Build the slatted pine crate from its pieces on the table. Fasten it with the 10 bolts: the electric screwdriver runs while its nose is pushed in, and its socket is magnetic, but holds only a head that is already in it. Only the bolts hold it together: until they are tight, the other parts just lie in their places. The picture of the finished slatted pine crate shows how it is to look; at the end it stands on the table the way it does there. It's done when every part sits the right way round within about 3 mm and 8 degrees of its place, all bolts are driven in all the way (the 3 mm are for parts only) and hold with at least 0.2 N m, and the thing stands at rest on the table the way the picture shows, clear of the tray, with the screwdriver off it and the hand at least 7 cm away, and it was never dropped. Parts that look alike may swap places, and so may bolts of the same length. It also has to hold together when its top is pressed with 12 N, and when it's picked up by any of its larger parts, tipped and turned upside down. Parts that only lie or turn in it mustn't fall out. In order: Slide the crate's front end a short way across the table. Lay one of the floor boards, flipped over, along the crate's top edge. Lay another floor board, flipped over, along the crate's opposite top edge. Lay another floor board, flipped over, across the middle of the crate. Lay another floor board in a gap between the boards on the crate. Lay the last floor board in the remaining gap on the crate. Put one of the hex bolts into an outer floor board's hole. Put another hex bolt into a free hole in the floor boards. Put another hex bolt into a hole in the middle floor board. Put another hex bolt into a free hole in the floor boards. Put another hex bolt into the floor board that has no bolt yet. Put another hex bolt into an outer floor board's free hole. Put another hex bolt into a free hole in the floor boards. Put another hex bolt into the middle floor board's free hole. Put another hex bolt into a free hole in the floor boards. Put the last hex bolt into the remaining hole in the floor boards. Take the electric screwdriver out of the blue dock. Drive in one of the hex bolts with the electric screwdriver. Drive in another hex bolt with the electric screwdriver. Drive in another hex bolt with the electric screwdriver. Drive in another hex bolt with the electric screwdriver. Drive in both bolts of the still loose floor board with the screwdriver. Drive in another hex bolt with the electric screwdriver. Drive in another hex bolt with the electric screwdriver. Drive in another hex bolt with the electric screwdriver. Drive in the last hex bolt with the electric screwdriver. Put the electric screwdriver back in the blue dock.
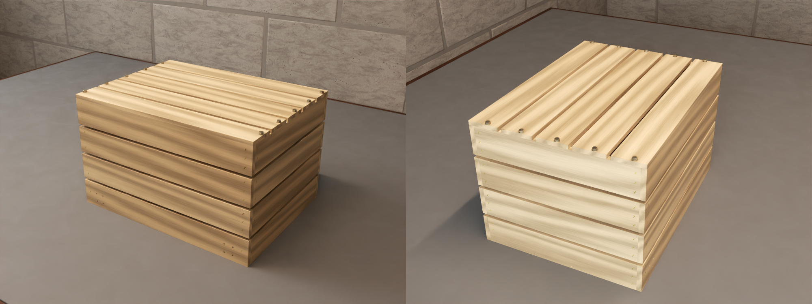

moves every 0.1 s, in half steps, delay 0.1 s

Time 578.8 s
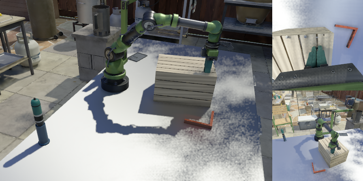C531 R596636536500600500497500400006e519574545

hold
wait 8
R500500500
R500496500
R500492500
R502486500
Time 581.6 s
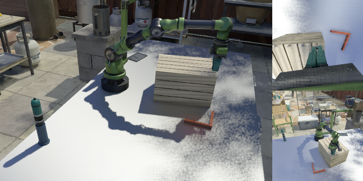C531 R604630530500600500497500400006e529583546

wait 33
R502502500
R502506500
R504508500
R502508500
hold
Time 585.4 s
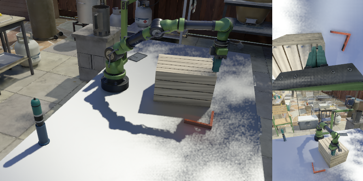C531 R604632530500600500497500400006e529584546

R500502500
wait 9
R500502500
R500504502
R500506502
R500506502
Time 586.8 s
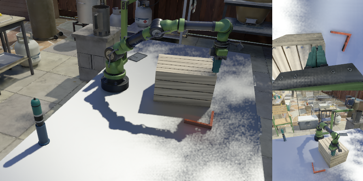C531 R604633530500600500497500400006e529584546

R500508500
R500510500
hold
R500512500
hold
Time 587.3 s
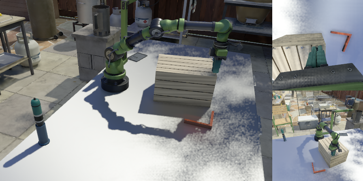C531 R604633530500600500497500400006e528583546

hold
R500500500
hold
R500500500500500500500
hold
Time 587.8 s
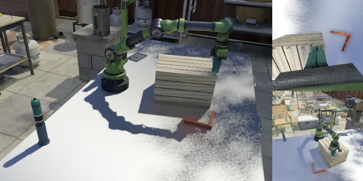C531 R604633530500600500497500400006e529584546

hold
hold
hold
hold
hold
hold
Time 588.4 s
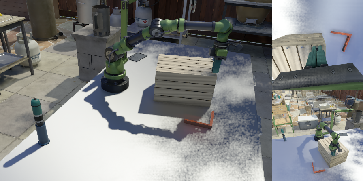C531 R604633530500600500497500400006e529584546

hold
R500498500
R500500500
R500504500
R500506500
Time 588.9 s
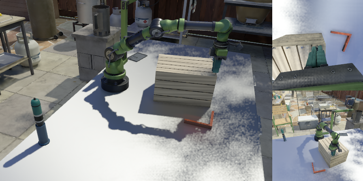C531 R604633530500600500497500400006e529583546

R500508500
R500512502
R500514502
R500500500
hold
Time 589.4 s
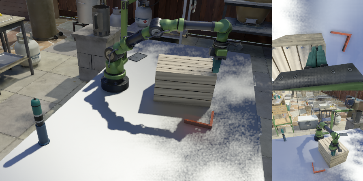C531 R604633530500600500497500400006e528583546

hold
hold
hold
hold
hold
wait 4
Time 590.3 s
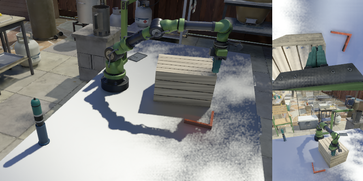C531 R604633530500600500497500400006e529583546

R500500502
hold
R502500500
R502502500
R502506500
R500508500
R500514500
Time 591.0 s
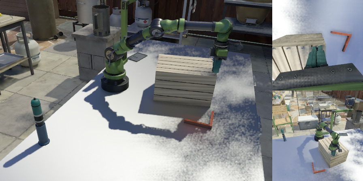C531 R605633530500600500497500400006e529584546

hold
R500500500500500500500
hold
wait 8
R500500500500500502500
R502498502
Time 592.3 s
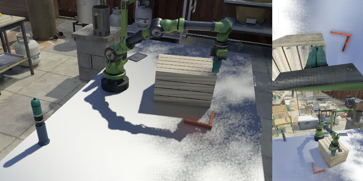C531 R605633530500600500497500400006e529584546

R502496502
R500492500
R498490500
R500490502
R500492502
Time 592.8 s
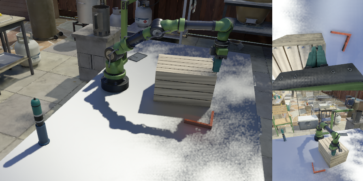C531 R605631530500600500497500400006e530584547

hold
hold
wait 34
R500502500
R498504500
R498506498
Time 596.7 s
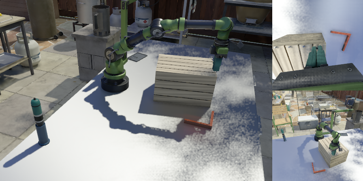C531 R605631530500600500497500400006e529584547

R498508494498500500500
hold
R500504496
hold
hold
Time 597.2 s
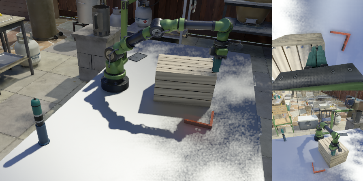C531 R604632529500600499497499400006e529583547

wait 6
R500502500
R498504502
R498504502
hold
R500502500
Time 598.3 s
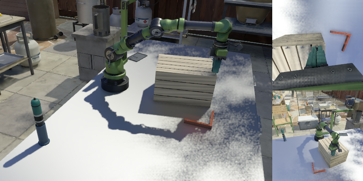C531 R604633530500600499497499400006e529583547

R500506500
R500508500
R500508500
R500506500
hold
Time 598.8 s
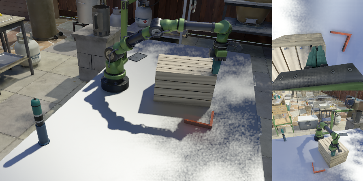C531 R604635530500600499497499400006e528583546

hold
hold
hold
hold
hold
hold
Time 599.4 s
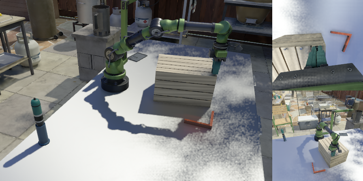C531 R604635530500600499497499400006e528583546

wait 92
R500500500500500500514
R500500500500500500507
hold
hold
hold
hold
hold
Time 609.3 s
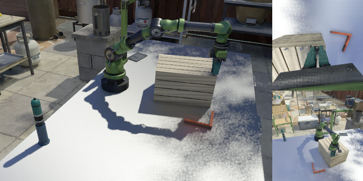C531 R604635530500600499497499400013e528583546

R500496500
R500492500
R500488500
R500486500
R500480502
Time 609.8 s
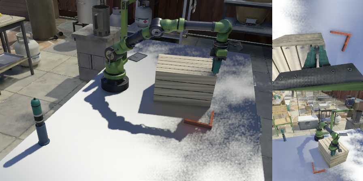C531 R604632529500600499497499400013e529583547

R500478504
R500480504500498500500
R503486510500496500500
R508488530500488500500
R511488549500480500500
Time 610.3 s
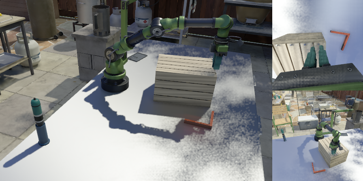C531 R605627534500600499504499400013e530583549

R510490570500472500500
R509492586500464500500
R507496594500460500500
R506498600500460500500e499488526
R504500602500460500500
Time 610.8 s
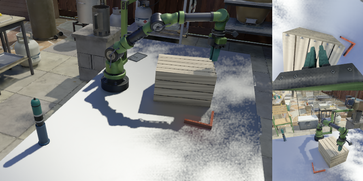C531 R607626559500600498537498407013e529579557

R502500602500458500500
R498502606502458500500
R494506605502460500500
R490508601500460502500
R487508597500458502500
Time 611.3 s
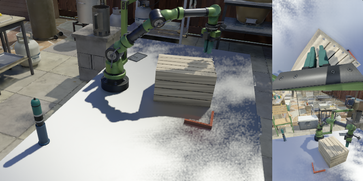C531 R605627584500600499567499426013e529576566

R481514595500458500500
R475522596500460500500e497494516
R467524594502460500500
R463524588502458500500
R461524588500458500500
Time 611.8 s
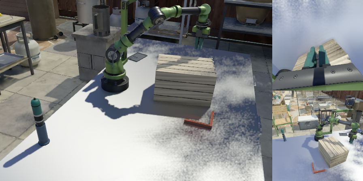C531 R597632609501600499590499457013e528574572

R461526590500458500500
R459528586500458500500
R455532583500458502500
R451532583502458502500
R449532583502458500500e507508520
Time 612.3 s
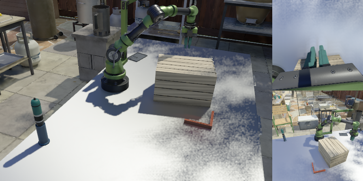C531 R585640632500600499600500496013e528574579

R442532581500458500500
R436532580500458500500
R434530578500456500500
R430528576500456502503
R426526572500456502500e504510532
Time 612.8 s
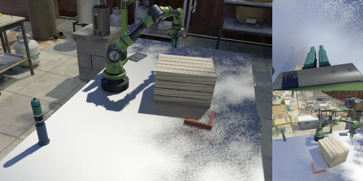C531 R567649653500600499593500536013e529576587

R424526570502456500500
R423530564502456500496
R421532556500456500500
R421534550500456500500e502512532
R420532546500456502500
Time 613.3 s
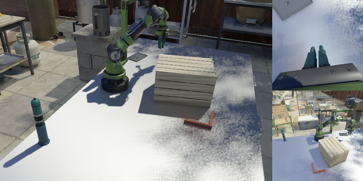C531 R543658670501600499568500574012e529579596

R416530545500456502500
R412530543500454500500
R410530539500454500500e496514538
R406530535502454500500
R406532531502454502500
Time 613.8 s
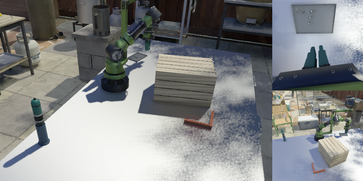C531 R521665680501600500535500594012e527582607

R407534525500456502500
R419534519500460500500e492520538
R433536512500466500500
R452534507500476500500
R470530502500484500500
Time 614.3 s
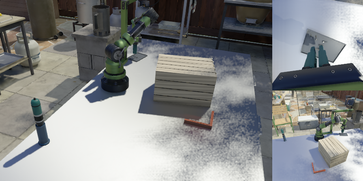C531 R501675684501600499501501600012e524586617

R486524499
R494516500500498502500
R498508500
hold
hold
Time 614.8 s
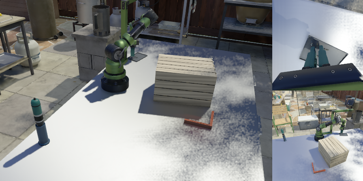C531 R499679684500600499498501600012e524588618

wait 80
R500504500
R500510502
R500514502
R500514502
R500512502
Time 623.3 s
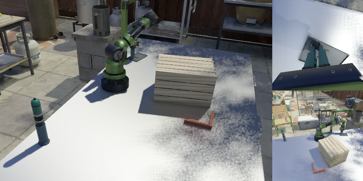C531 R499681684500600499498501600012e525590619

R500510500
hold
hold
R500500500502500498488
hold
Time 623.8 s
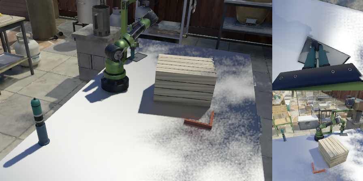C531 R499683684500600500498500600012e525590619

R500500500500500500500
hold
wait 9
R500498500
R500494500
R498488500
